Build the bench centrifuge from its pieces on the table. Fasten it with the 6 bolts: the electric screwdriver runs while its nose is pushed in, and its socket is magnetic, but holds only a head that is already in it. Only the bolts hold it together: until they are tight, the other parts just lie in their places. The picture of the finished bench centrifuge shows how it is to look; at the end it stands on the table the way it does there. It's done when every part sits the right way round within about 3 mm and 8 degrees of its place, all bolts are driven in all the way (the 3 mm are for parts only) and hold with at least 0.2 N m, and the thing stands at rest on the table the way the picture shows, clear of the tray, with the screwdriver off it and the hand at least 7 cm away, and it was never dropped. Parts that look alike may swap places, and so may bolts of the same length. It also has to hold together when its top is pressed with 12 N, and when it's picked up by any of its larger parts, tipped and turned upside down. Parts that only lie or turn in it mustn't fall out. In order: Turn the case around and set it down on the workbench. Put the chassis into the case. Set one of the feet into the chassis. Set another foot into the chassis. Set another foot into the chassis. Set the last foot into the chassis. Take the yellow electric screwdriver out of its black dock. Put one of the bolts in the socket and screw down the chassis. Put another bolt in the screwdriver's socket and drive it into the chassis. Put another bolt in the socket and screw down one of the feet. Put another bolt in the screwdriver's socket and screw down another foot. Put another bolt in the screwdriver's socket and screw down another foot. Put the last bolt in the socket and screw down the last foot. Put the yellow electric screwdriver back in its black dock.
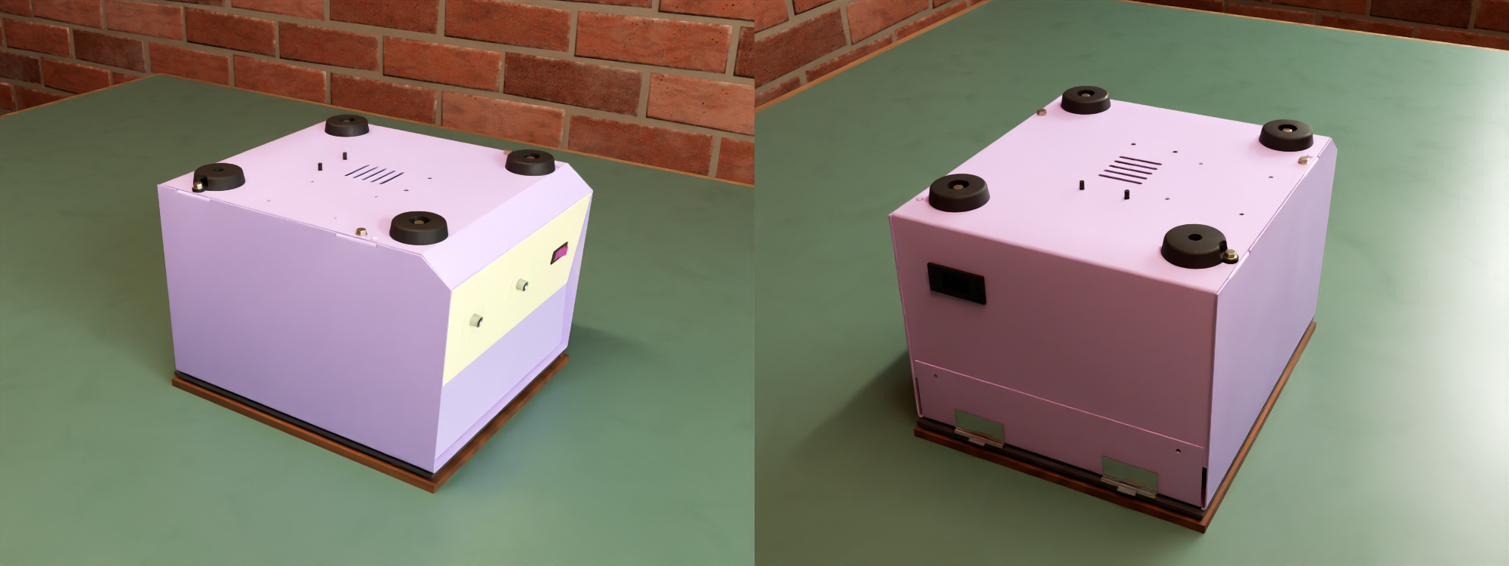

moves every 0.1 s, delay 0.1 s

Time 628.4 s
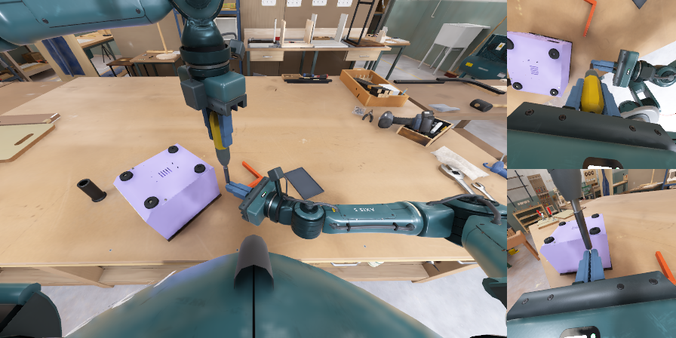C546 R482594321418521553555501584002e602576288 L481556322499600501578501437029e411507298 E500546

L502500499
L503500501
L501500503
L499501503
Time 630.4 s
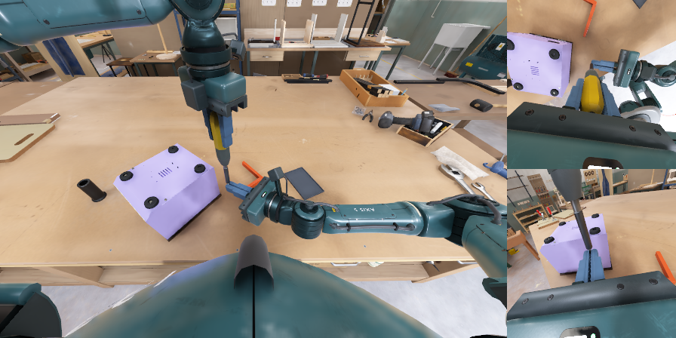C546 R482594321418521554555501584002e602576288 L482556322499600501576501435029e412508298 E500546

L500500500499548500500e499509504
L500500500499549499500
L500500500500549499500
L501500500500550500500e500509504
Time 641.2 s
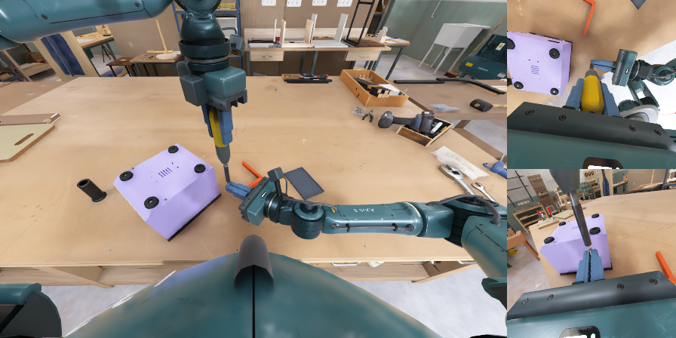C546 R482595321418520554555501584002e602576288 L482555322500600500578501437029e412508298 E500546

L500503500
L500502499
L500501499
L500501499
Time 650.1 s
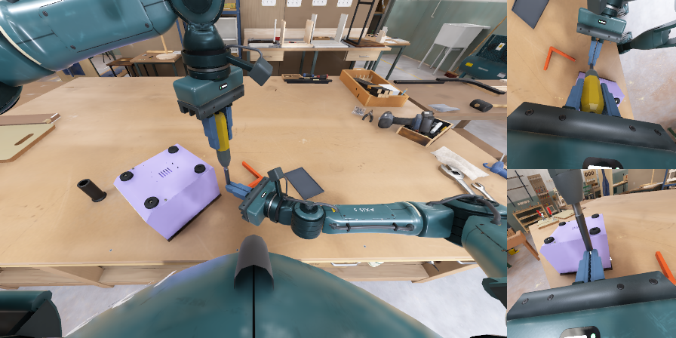C546 R482594321418521554555500584002e602576288 L483557323500600500445500416029e412517302 E500546

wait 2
L500500499
hold
L500500499
L501500500
hold
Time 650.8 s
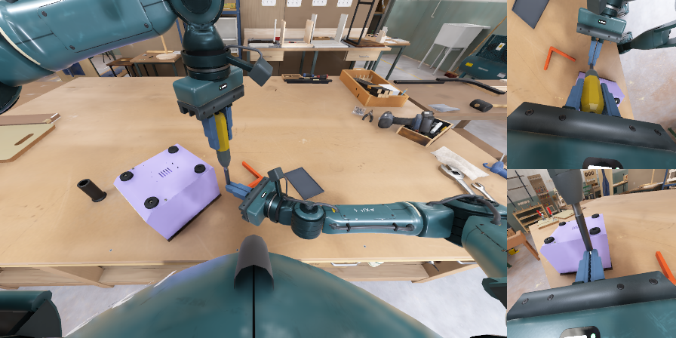C546 R482595321418521553555501584002e602576288 L483557323500600501445501416029e412517302 E500546

L501500502
L499500502
L497500501
L497500499
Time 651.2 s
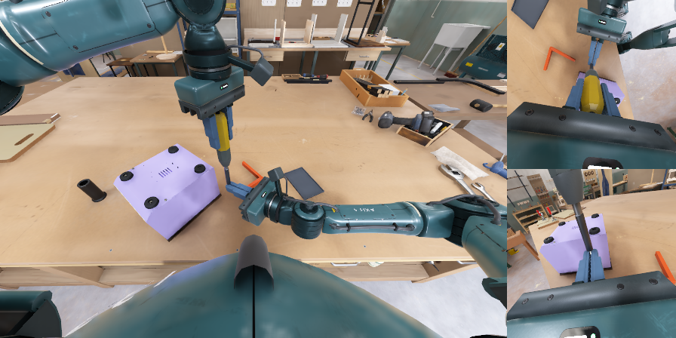C546 R482595322418521554555501584002e602576288 L483557323500600500445500416029e412518302 E500546

L499500497
L501500497
L503500498
L503500500
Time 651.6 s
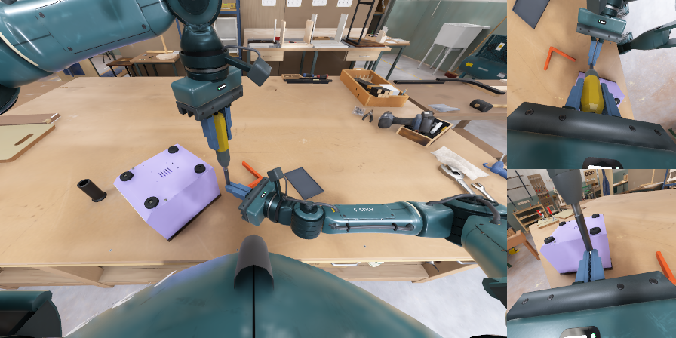C546 R482595321418521553555500584002e602576288 L483557322500600501445501416029e411518302 E500546

L502500503
L500500503
L499500501
L498500499
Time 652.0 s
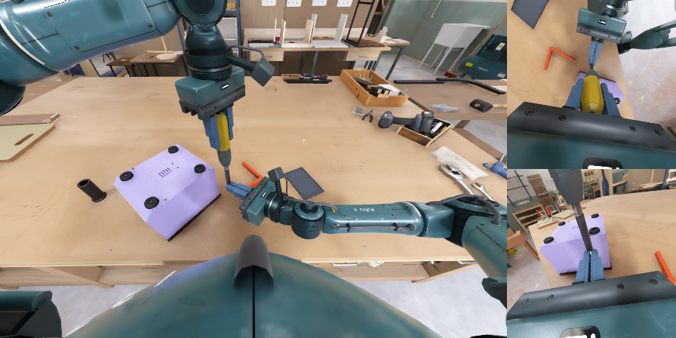C546 R482595322418521554555501584002e602576288 L483557323499600500445500416029e413518302 E500546

L499500499
hold
hold
hold
hold
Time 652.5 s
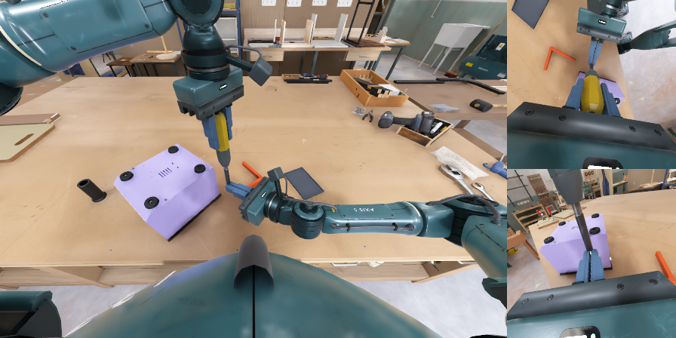C546 R482595321418521554555501584002e602576288 L483557323500600500445500416029e412518302 E500546

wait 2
L500500500500486500500
L500500500500466500500
L500500500500453500500e499491496
L500500500501450500500
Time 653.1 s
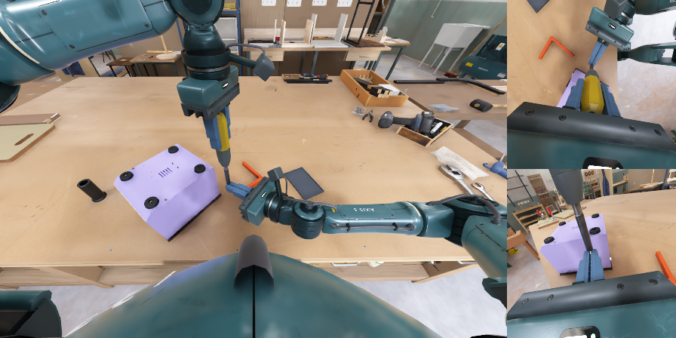C546 R482595321418521553555501584001e602576288 L483557323500600500474500403029e412517302 E500546

L500500500501450500500
L500500500500450500500e499489496
L500500500500450500500
L500500500501451500500
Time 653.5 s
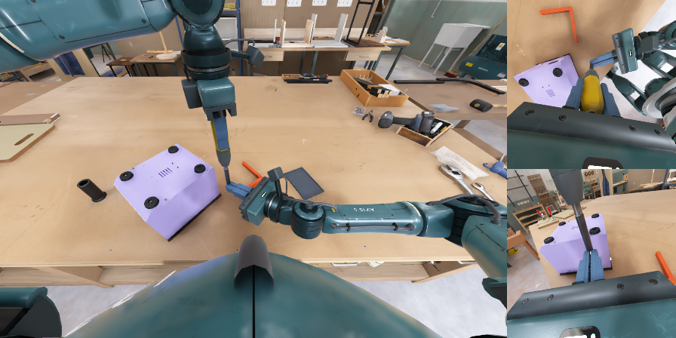C546 R482595321418521553555501584001e602576288 L482557323500600500546500411029e411513300 E500546

L500500500501465500500
L500501500500485500500
hold
hold
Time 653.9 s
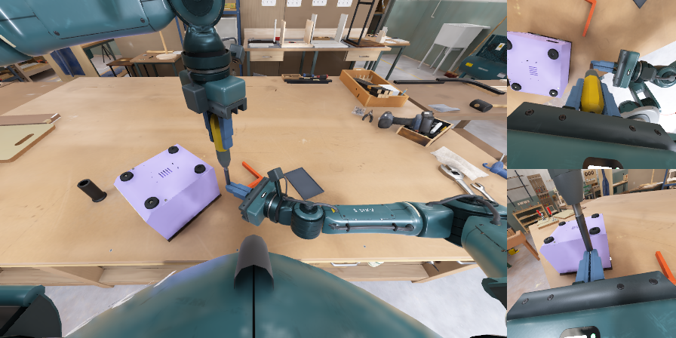C546 R482595321418521554555501584001e602576288 L482558322500600500578500437029e411511299 E500546

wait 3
L500499499
L501496499
L501492499
L501490499
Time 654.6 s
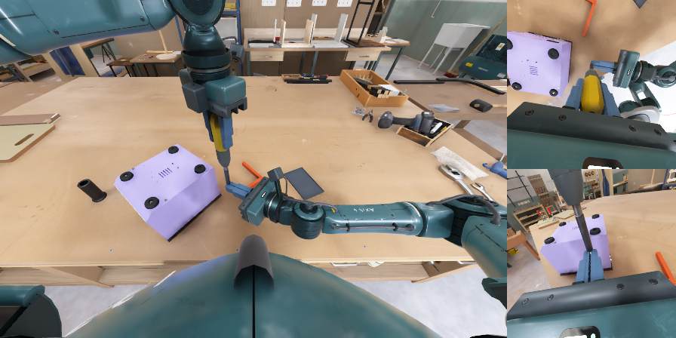C546 R482594321418520553555500584001e602576288 L482557322499600500578501437029e411510299 E500546

L501489499e501493497
hold
hold
L500499499
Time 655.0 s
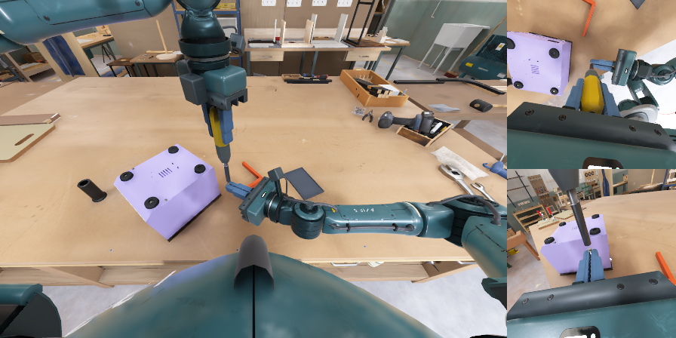C546 R482594321418520554555501584002e602576288 L482554322500600500578500437029e412508298 E500546

hold
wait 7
L500500501
L500501501
L499503501
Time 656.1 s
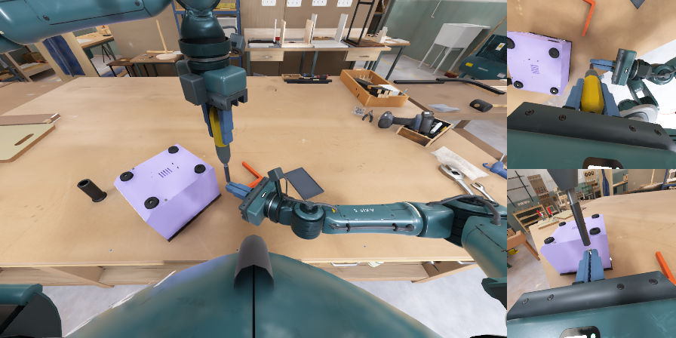C546 R482595321418520554555501584002e602576288 L482554322500600500578500437029e412508298 E500546

L499504500
L500504500
L500503500
L500502501
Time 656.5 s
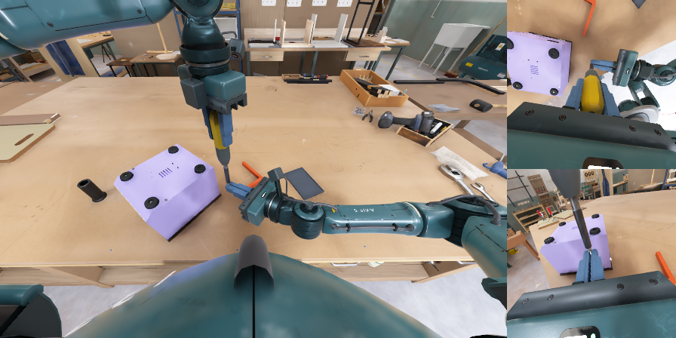C546 R482595321418520554555501584002e602576288 L482556322500600500578500437029e412509299 E500546

L500501501
L501501500
L501501500
L500501500
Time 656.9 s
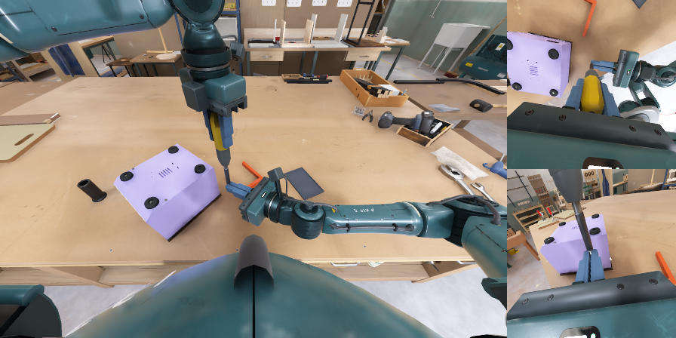C546 R482595321418521554555501584002e602576287 L482557322500600500578500437029e412510299 E500546

L500501500
R500499500 L500499500
hold
hold
